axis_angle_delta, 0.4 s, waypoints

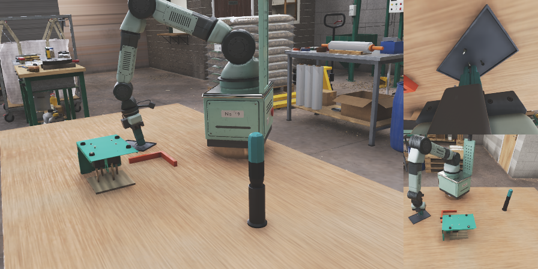R 407 10 18, -16 -14 -98, 69 -72 -1, 5. Camera -294 1335 479, 30 -91 -29, -95 -30 -5

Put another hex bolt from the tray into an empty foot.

position: 0.0 0.1 2.8; rotation: -0.04 -0.03 1.00 0.5; gripper: 0.5
